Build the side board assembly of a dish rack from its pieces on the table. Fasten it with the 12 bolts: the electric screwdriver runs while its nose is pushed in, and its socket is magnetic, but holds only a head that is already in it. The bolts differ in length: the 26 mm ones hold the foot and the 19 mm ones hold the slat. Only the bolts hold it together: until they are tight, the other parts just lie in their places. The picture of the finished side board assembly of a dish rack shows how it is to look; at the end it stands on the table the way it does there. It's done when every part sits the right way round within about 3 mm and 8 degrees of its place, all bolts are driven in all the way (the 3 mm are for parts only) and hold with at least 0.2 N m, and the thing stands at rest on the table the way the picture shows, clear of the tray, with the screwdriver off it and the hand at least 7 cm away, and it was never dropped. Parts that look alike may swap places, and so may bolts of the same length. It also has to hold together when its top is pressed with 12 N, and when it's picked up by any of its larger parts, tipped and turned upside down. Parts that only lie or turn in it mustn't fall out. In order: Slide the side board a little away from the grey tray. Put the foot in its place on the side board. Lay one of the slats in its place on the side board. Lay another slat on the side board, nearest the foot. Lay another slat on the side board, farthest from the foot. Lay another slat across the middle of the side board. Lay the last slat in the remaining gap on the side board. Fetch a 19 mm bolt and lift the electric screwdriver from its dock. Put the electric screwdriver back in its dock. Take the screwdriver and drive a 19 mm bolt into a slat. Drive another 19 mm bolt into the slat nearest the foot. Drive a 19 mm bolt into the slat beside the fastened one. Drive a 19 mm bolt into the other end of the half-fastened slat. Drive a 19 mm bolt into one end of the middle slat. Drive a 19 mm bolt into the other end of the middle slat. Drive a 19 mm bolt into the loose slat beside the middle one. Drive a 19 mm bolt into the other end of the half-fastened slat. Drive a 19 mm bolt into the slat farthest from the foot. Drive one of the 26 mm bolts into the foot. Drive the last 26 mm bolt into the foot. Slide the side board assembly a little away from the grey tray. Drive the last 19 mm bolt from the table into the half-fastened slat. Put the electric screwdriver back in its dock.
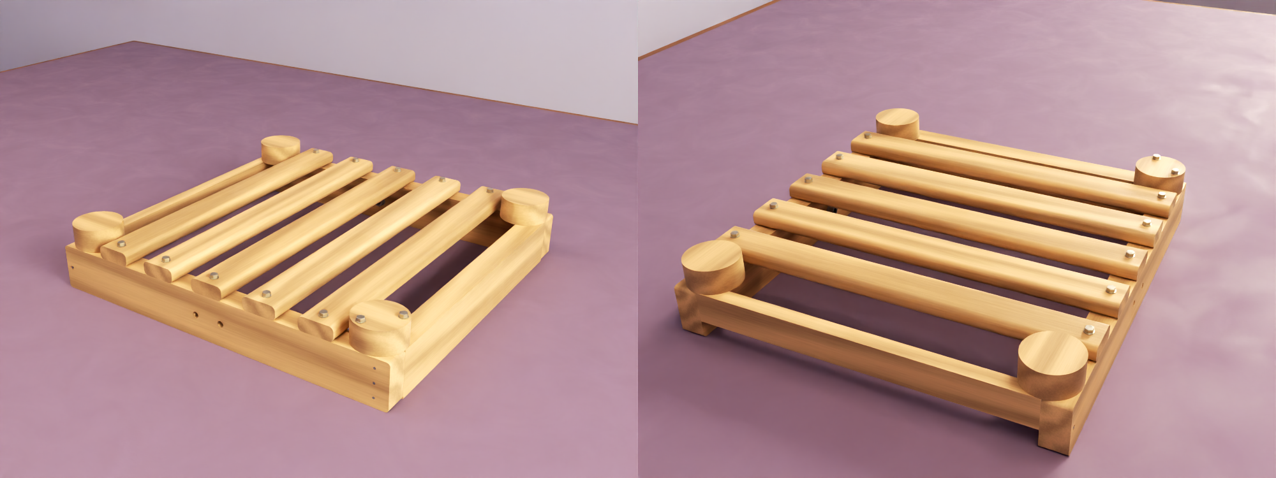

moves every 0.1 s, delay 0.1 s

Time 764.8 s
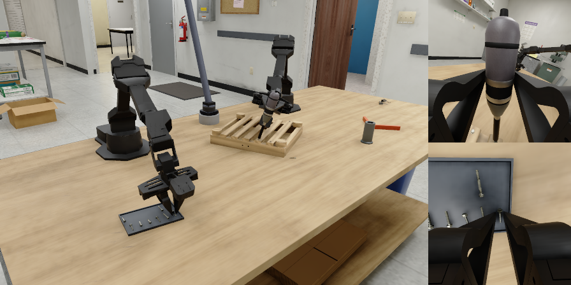C523 R474631433510599505585488551006 L550587533474495404407474527035

hold
hold
hold
hold
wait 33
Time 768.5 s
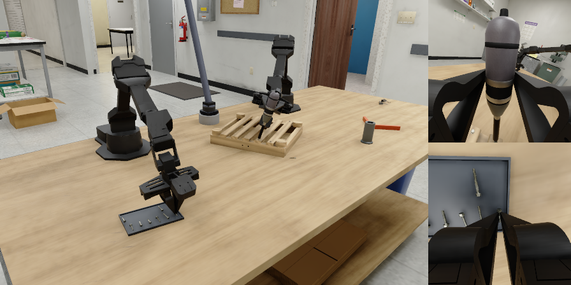C523 R474631433511599505585488552002 L550587533474495404407474527035

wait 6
R500489495497500499500 L502467501494500501500
R502474495495500498500 L505453503492499501500
R505460496494500496500 L510439505491498501500
R509450498494500495500 L517426507490497500500
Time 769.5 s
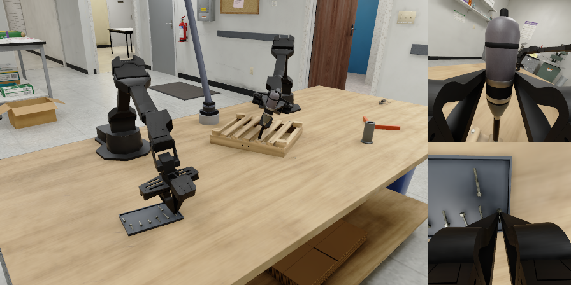C523 R474629433511599505585488552002 L551586533474495404407475526035

R518444504495501492500 L524415509489496498500
R529447513496503488500 L530411510489495497500
R541452522498504484500 L535409511490494495500
R551457532500506481500 L538404512490493494500
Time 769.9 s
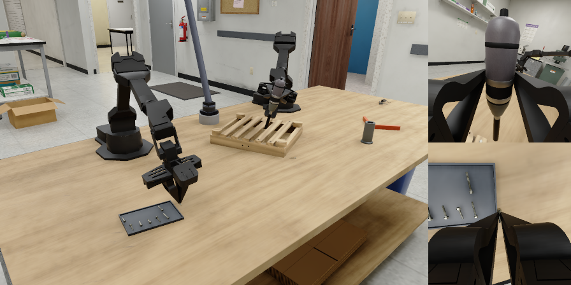C523 R480621436518598505585482549002 L558573534478493403405480523035

R557460538502507479500 L542400514490492493500
R560460541504509478500 L545397515490491492500
R561458543505509477500 L547396515490491492500
R559456545507510477500 L547397516490491492500
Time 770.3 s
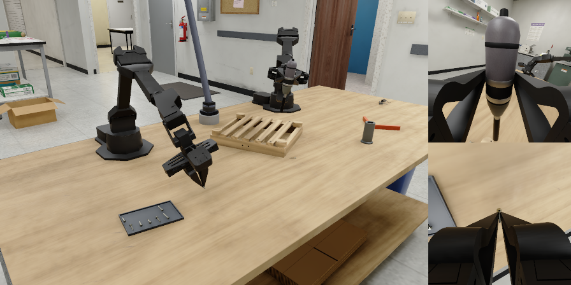C523 R497616449538592510583461539002 L569556536485494401402490516035

R558455547508510478500 L545404517491492492500
R556455548509511478500 L539415517491493493500
R555455549511511479500 L530435514492495495500
R555455551512511479500 L519460510494496496500
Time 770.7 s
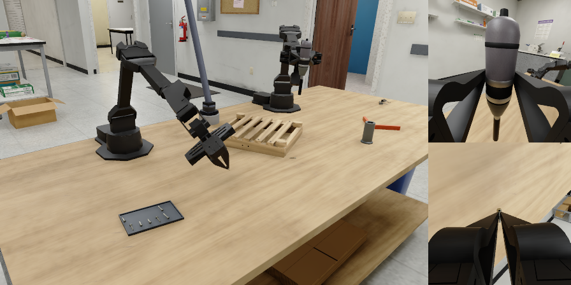C523 R514609463557581515577441523002 L581542537491495401400498509035

R554455553514511480500 L511479507495498498500
R552456555517512481500 L505487505496499499500
R549456557520512482500 L503491504
R547457557522512484500 L502490503
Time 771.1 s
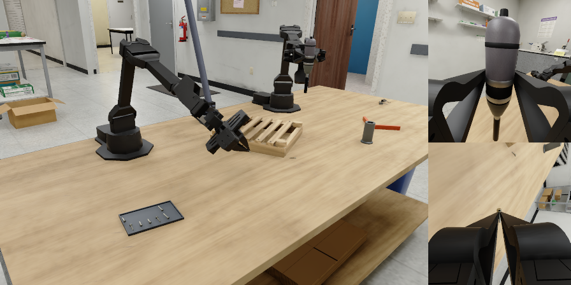C523 R530602480572566522567426500002 L583543537492495400400501508035

R547458558524512485500 L502489503
R548458558526512486500
R548462559528513487500
R547470559530513490500
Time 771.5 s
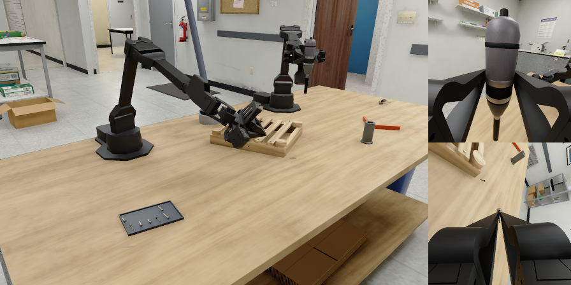C523 R544596497583549528556423469002 L583543537492495400400501508035

R547474558533514492500
R547474555534514493500
R548474553536514494500
R547472551537514494500
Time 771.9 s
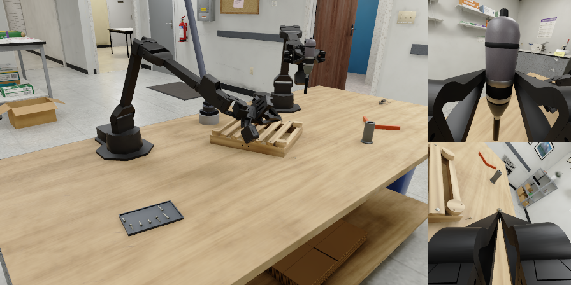C523 R559590514590532529543437435002 L583543537492495400400501508035

R547468549537514494500
R546467547538514495500
R544469545537513497500
R540473543536512498500
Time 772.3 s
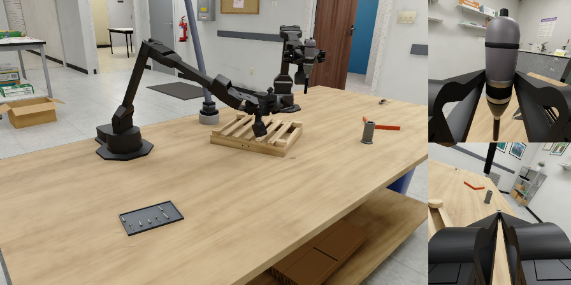C523 R573583529595518525529468410002 L583543537492495400400501508035

R534478537531510499500
R526483529525507499500
R518486520517505499500
R510487511510503498500
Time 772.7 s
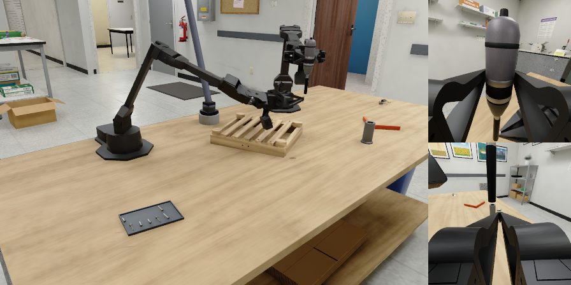C523 R581581539597512520521496402002 L583543537492495400400501508035

hold
R503488502
hold
hold
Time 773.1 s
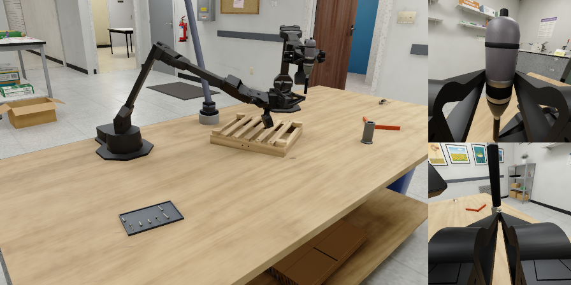C523 R582581540598511519519501402002 L583543537492495400400501508035

hold
hold
hold
hold
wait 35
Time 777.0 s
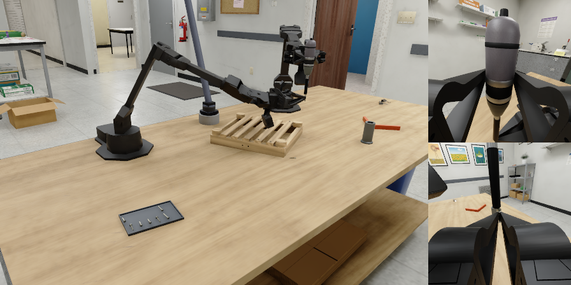C523 R582580540598511519519500402002 L583544537492495400400501508035

hold
R501486501 L501487502497500500500
R500482501500500496500 L500489501497500499500
R500480501 L500492500498500499500
L500495499
L500494499498500499500
L500493499497500498500
L500493499497500499500
L500492499497500502500
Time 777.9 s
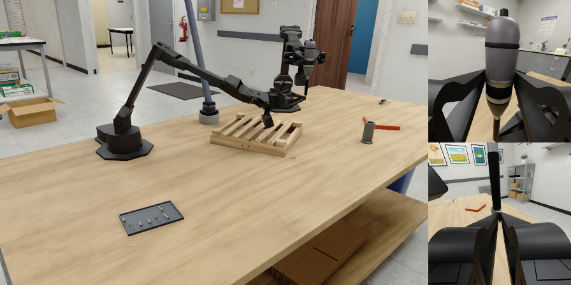C523 R582580540598511519519501402002 L583544537492495400400502507035

L500493500497500501500
L500493500497500499500
L501493500498500500500
L501491500498500502500
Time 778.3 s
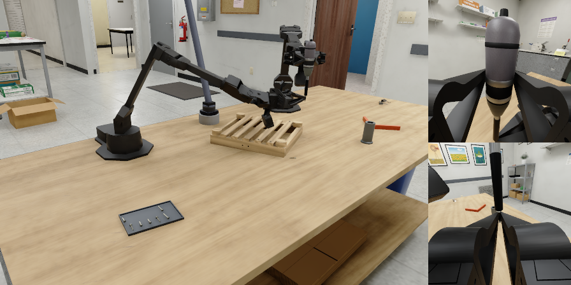C523 R582580540598511519519501402002 L583545536492495400400502507035

R498471502500499495500
R497461503500499493500 L501492500498500500500
R497457503500499492500
hold
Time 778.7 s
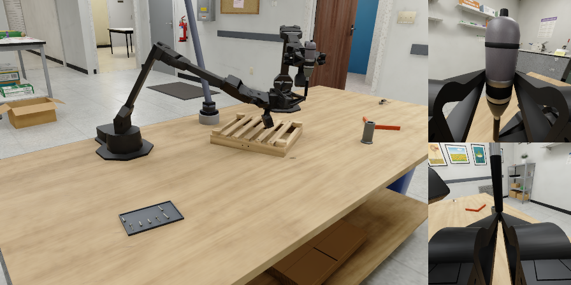C523 R582581540598511519519501402002 L583545536492495400400501508035

hold
hold
hold
hold
hold
hold
hold
hold
hold
hold
hold
hold
hold
R497457503
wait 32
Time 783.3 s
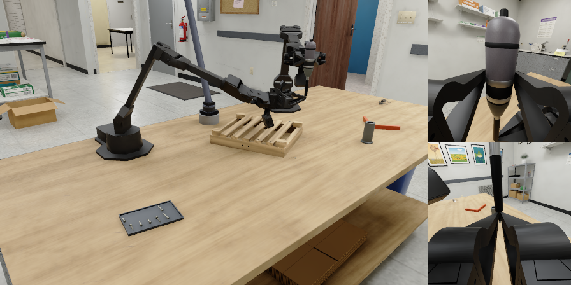C523 R582580540598511519519501402002 L583545536492494400400501508035

hold
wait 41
R496459504499499492514
R496459504499499492510
hold
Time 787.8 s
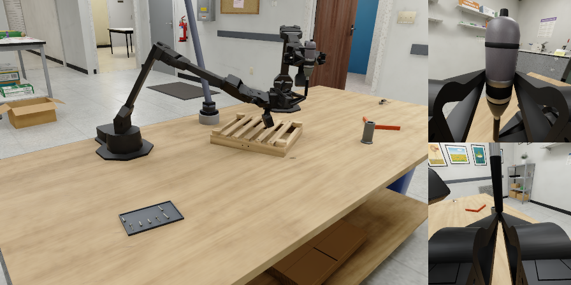C523 R582580540598511519519501402012 L583545536492495400400501508035

hold
R494458502499500492496 L501489502
R491456501 L501486503496500499500
R483454500500500492504 L501475508494500500500
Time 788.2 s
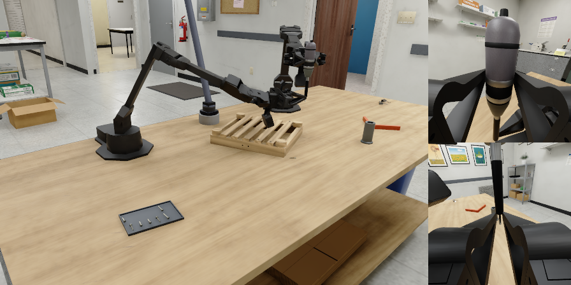C523 R582580540598511519519500402007 L583545536492495400400501508035

R473452498500499492500 L501460516491500500500
R462454491500498493500 L501454526490500500500
R453459482501497494500 L501454537489500500500
R448473470503496499500 L499459549488501501500
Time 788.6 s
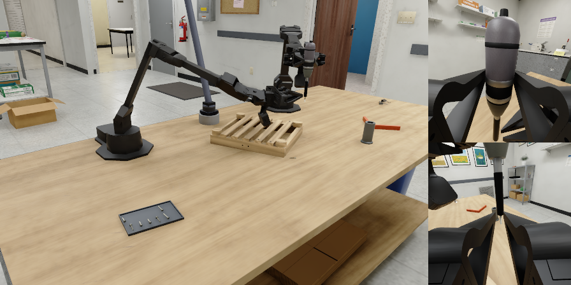C523 R576576539598509520520500402011 L583545538492494400400502508035

R447483459504495503500 L496475558
R448488451505495507505 L493492564491503502500
R449493447504496510500 L491503569492503502500
R450497445504497513500 L490508572493504502500
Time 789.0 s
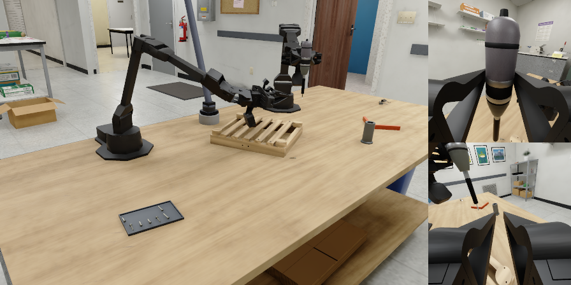C523 R561577526596516525524509403016 L582548552491490401400501509035

R451501446504498515497 L488510573493504502500
R452504446503500517500 L488512573493505502500
R453504445503502518500 L487514574493505502500
R455508445502503518500 L486516572494506501500
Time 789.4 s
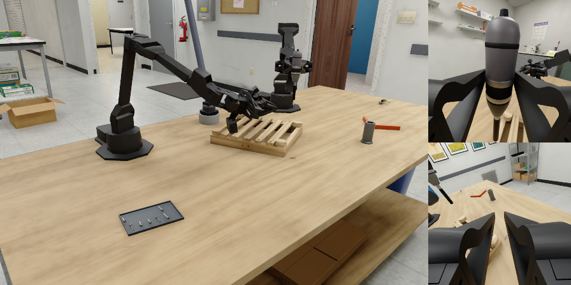C523 R547584509590533528522522405013 L579559572488490401401501512035

R457513445503505519500 L486519568495507501500
R458515443503506519500 L486523559496507501500
R455517442503508521500 L488529547497506501500
R453520440503509522500 L491528534498504501500
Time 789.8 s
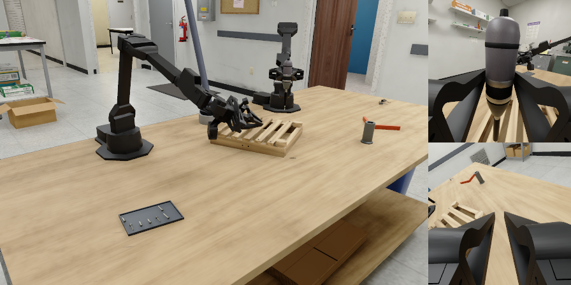C523 R533591493582551526510532406013 L575571591482490402402501518035

R451520440503511523500 L495523521
R451520441503512523500 L498519511
R450520443503514522500 L499513505499501501500
R450522445502514522500 L499506503
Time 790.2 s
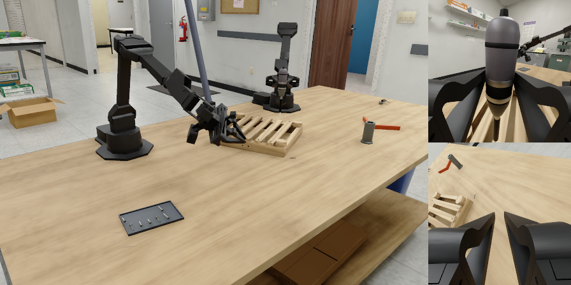C523 R518599475569569520490537408013 L574579597480490403402501520035

R450524446502515522500
R449524447503516522500
R448523447503517522500
R446521448502518522500
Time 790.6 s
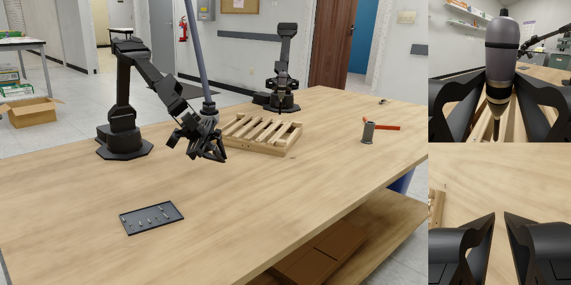C523 R502608460553584514465536413013 L574581598479490403402501521035

R445519449501519522500
R443517451501520522500
R440514452500520522500
R438512453499521522500
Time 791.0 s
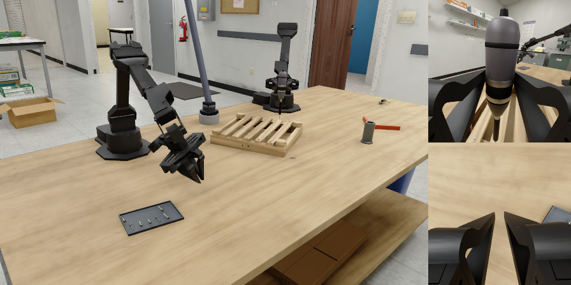C523 R485616445533594508440527425013 L574581598479490403402501521035

R437511453498522522500
R441510456498521521500
R447509461498519519500
R459510470498515515500
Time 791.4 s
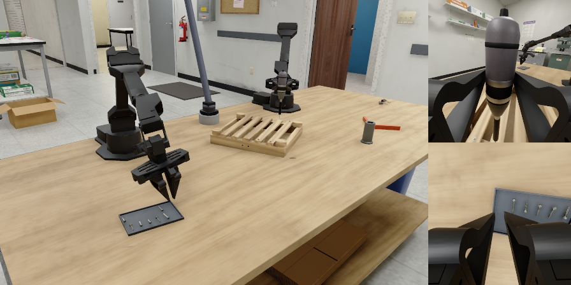C523 R466621433511599503420511441013 L574581598479490403402501521035

R472512480497510510500
R484512488
R493509492
R497506495
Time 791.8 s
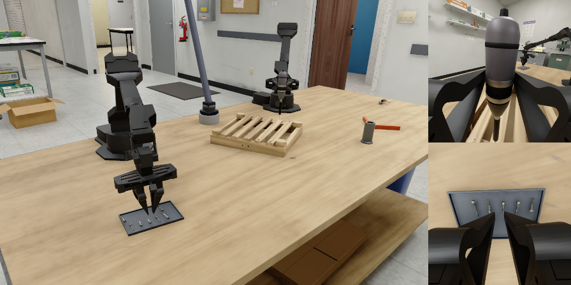C523 R457626427500600502413501450013 L574581598479490403402501521035

R498503497499501500500
hold
hold
hold
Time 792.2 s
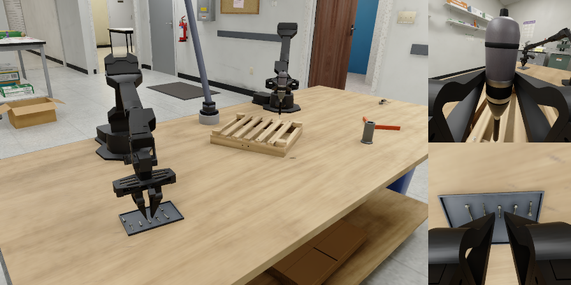C523 R457628427499600501413500450013 L574581598479490403402501521035

hold
hold
hold
hold
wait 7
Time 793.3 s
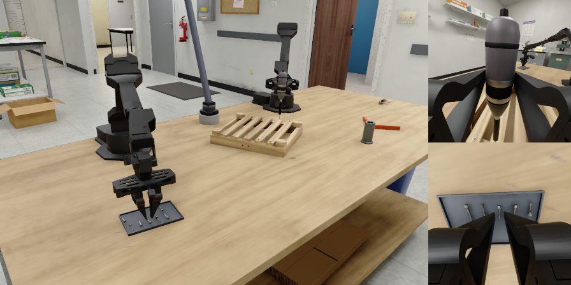C523 R457628427499600501413500450013 L574581598479490403402501521035

hold
hold
hold
hold
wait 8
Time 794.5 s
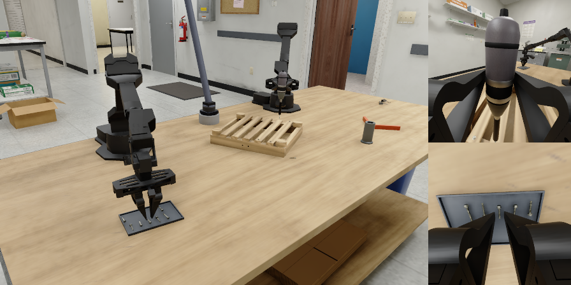C523 R457628427499600501413500450013 L574581598479490403402501521035

hold
hold
hold
hold
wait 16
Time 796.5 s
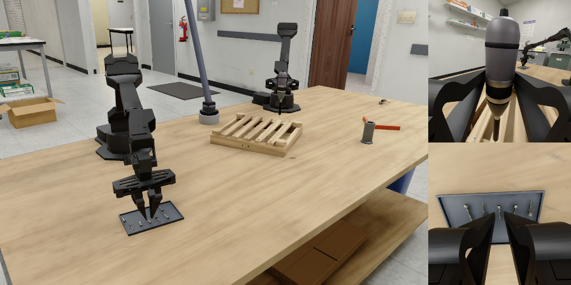C523 R457629427499600502413500450013 L574581598479490403402501521035

hold
hold
hold
hold
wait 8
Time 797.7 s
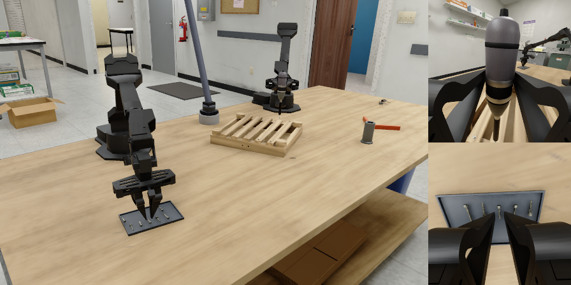C523 R457629427499600502413500450013 L574581598479490403402501521035

hold
hold
hold
hold
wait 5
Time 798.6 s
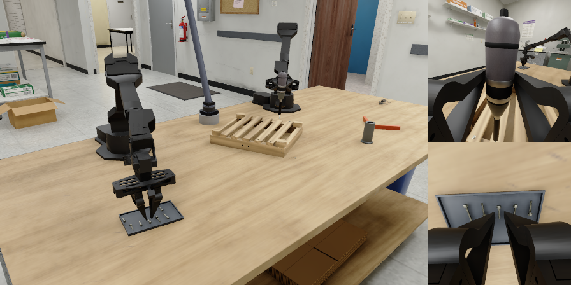C523 R457629427499600502413500450013 L574581598479490403402501521035

hold
hold
hold
hold
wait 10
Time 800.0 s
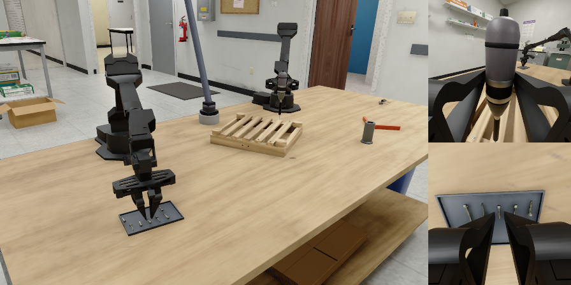C523 R457629427499600502413500450013 L574581598479490403402501521035

hold
R500496498
R500499498499501500500
R500502498 L498496499498501500500
R500504498 L498501498499501500500
R500504498 L498504498500501500500
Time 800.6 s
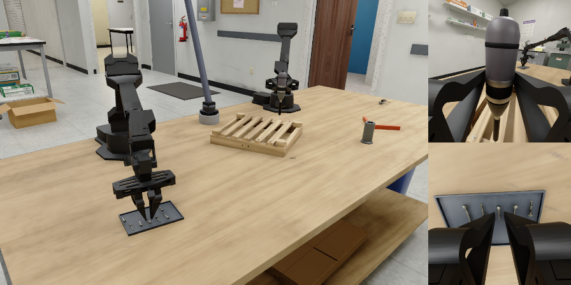C523 R457630427499600502413500451013 L573582598479491403402501521035

R500503498500500500500 L499503498500500500500
R500502499 L500499498
R500501499
hold
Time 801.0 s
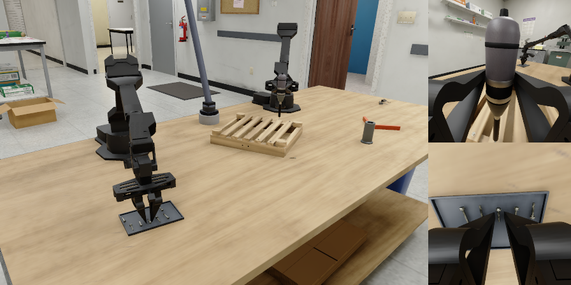C523 R457631427499600502413500451013 L573584598478492403402501522035

R500499499500500500487 L500495499
hold
hold
hold
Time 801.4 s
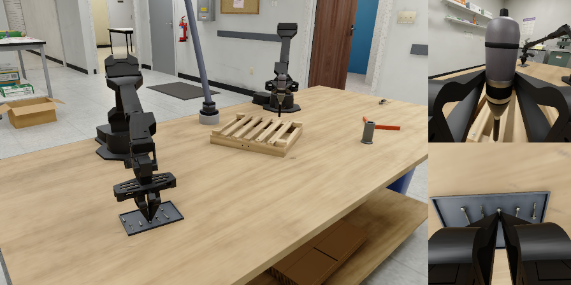C523 R457631427499600502413500451002 L573584598478492403402501522035

hold
hold
hold
hold
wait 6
